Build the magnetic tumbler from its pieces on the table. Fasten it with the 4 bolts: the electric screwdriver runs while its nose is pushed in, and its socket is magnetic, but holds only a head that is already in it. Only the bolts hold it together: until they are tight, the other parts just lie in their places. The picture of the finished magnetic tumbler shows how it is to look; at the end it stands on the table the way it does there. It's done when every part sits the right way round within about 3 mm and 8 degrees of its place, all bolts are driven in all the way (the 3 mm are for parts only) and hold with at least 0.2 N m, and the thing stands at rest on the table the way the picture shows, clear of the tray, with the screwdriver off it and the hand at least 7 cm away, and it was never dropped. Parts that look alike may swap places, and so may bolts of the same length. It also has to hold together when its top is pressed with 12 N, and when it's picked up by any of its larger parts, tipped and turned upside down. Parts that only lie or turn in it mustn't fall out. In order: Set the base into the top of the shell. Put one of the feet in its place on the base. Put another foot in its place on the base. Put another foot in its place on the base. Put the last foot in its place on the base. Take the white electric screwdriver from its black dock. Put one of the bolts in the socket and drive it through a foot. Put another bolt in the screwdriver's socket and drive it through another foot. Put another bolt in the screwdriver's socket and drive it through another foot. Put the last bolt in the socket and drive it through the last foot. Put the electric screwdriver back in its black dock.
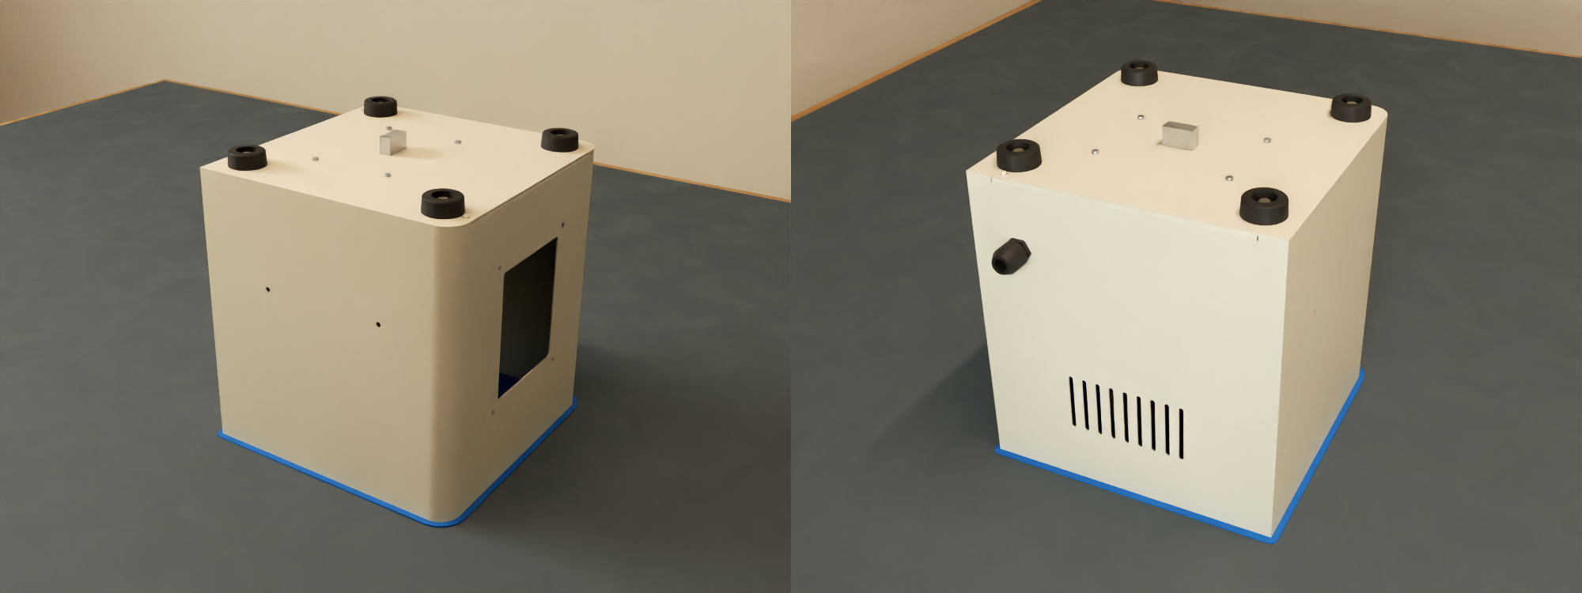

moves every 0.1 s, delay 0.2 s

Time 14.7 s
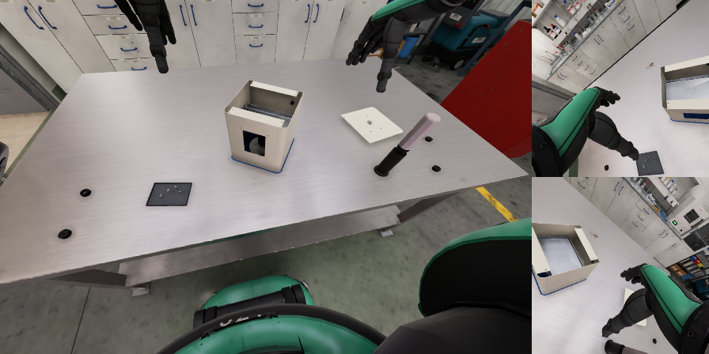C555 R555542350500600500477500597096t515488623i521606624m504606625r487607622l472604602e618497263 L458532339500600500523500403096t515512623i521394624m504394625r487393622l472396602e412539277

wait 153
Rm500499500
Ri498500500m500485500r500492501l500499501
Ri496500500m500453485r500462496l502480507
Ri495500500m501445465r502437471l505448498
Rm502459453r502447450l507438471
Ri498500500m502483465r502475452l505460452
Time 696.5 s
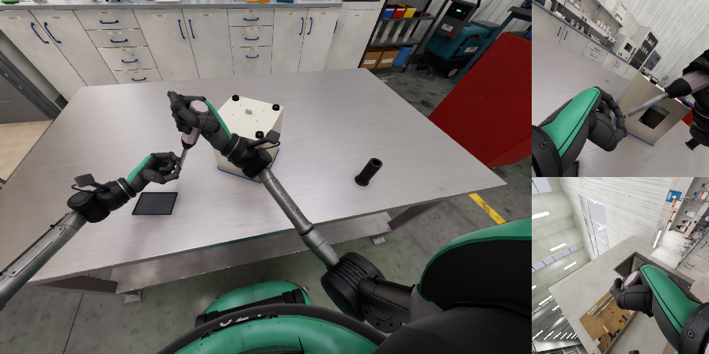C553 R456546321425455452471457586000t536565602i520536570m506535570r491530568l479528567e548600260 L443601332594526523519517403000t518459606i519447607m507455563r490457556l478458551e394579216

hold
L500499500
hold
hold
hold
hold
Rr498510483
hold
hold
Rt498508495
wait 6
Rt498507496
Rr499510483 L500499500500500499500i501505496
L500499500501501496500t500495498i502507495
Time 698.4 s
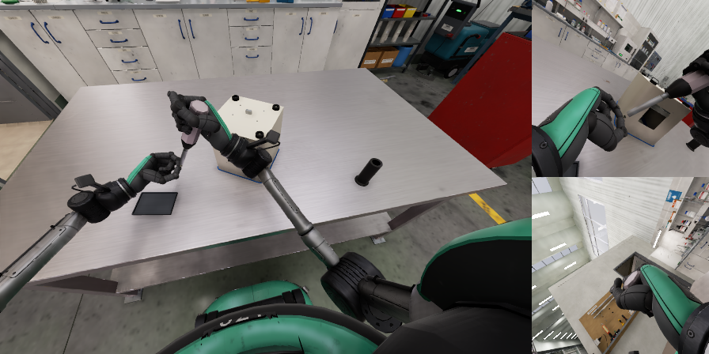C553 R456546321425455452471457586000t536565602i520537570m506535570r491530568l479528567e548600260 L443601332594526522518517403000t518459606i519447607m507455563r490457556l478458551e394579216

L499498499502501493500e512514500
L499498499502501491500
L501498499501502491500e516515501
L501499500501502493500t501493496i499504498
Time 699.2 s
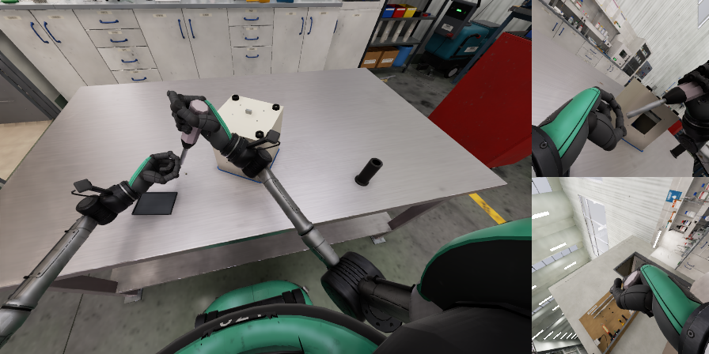C553 R456546321425455452471458586000t536565602i520537570m506535570r491530568l479528567e548600260 L444599332598509520518517403000t517458606i519448607m507455563r490457556l478458551e403587216

hold
Li501506497
L500500500
hold
Lt501493496
Rm499508485 L500501500499499506500
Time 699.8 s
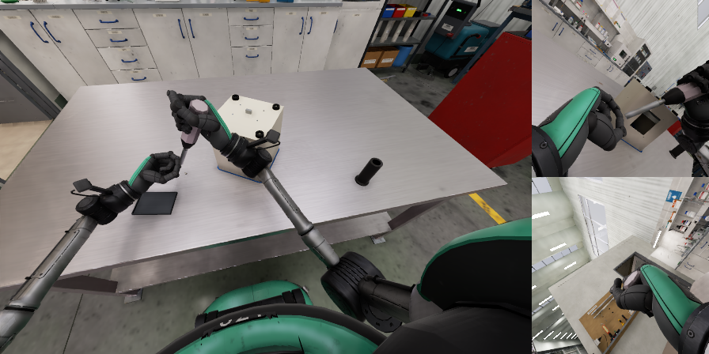C553 R456546321425455452471457586000t536565602i520537570m506535570r491530568l479528567e548600260 L444598332598509520518517403000t517458606i519448607m507455563r490457556l478458551e403587216

Ri501506482 L498503500497497515500
L497504499498497515500
L497505499499499507500
Rl498512480 L498504500
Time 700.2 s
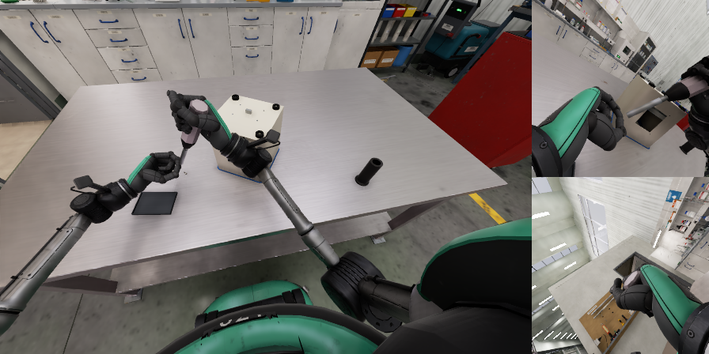C553 R456546321425455452471457586000t536565602i520536570m505535570r491530568l479528567e548600260 L443601332594525522518518403000t517458606i519448607m507455563r490457556l478458551e398583215

hold
Rt497507496
Rr499510482
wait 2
Rm500508486
hold
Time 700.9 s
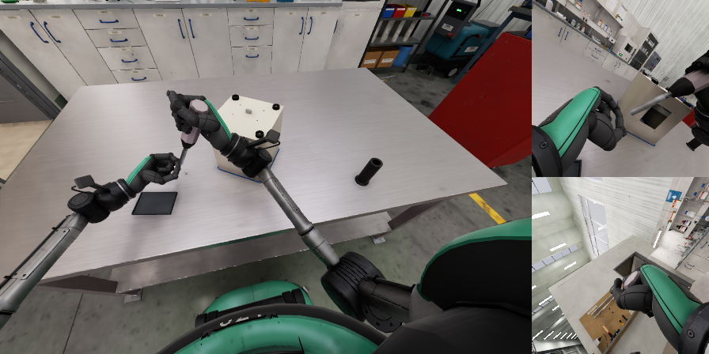C553 R456546321425455452471457586000t536566601i520536570m506535570r491530568l479528567e548600260 L442601332594525522518517403000t517458606i519448607m507455563r490457556l478458551e398583215

hold
hold
hold
hold
Rt498507495
hold
hold
hold
hold
hold
hold
hold
hold
Rl499513480
Rt498507497
hold
hold
hold
Rl498512480
hold
Rt497508495
hold
hold
Rt497508494r498510483
hold
hold
hold
hold
hold
Rt498507496
hold
hold
hold
hold
hold
Rt498507496r499510483
hold
hold
hold
hold
hold
hold
hold
hold
hold
hold
hold
hold
Rm500508485
hold
hold
hold
hold
hold
Rt497507495
Rr499510482
hold
hold
hold
hold
Rt498506497l498512480
hold
hold
hold
hold
hold
Rm500508486
hold
Ri501506483
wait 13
Rl499513480
Rr498510483
hold
hold
Rm499508486l498512480
hold
hold
hold
R499495500 L500495500e509504499
R499486499501500500500e500487501 L500486500501500500500e521506497
R500477498e500477499 L500478500e528500498
R501474498e500471498 L500475499e529493500
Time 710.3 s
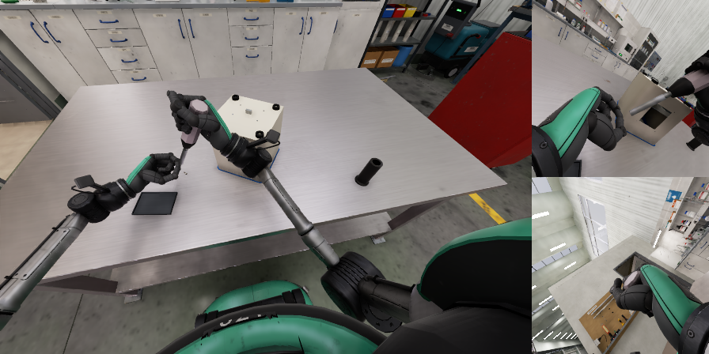C553 R455546321425455452471457586000t536565602i520536570m505535570r491530568l479528567e548599260 L442601332594525522518517403000t517458606i519448607m507455563r490457556l478458551e402585215

R501475499e499470497 L501476499e527489501
R500480500e499473497 L500481500e525489502
R499487501r499510482e500481498 L500488500e522493503
R499496501m500508486 L500497500499500500500e517500502
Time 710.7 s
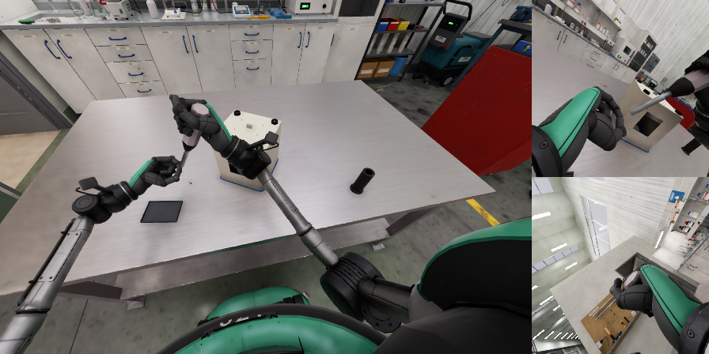C550 R454547326425455452471457586000t536565602i520536570m505535570r491530568l479528567e546600264 L441602337594525523518518403000t517458606i519448607m507455563r490457556l478458551e412594220

R500501501500500499500i501506482
hold
hold
hold
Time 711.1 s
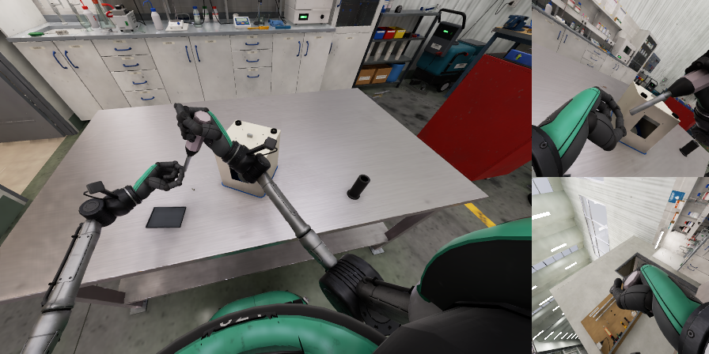C550 R454549327425455452471458586000t536565602i520536570m505535570r491530568l479528567e546600265 L441604338594525522518517403000t517458606i519448607m507455563r490457556l478458551e417597222

hold
R500498499
hold
hold
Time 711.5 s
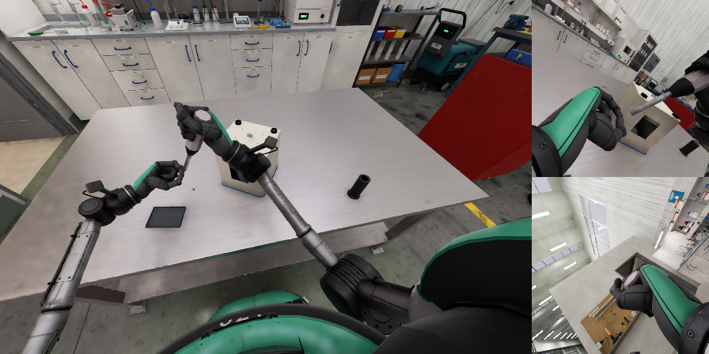C550 R454548327425455452471457586000t536565602i520536570m505535570r491530568l479528567e546600265 L441604338594525522518517403000t517458606i519448607m507455563r490457556l478458551e416597222

hold
hold
hold
Rt498506496
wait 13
Rr499511483
hold
Rm500508485
hold
hold
hold
L500499499500500501500
R500498499 L500497499t501497497i500502498m500500502r500501502l501501502
R500497499 L499495499499499503500t501504500i500495500m500501504r500502506l501501503
R501495500 L496492500497498506500t501509501i499491500m500501509r500501506l501502507
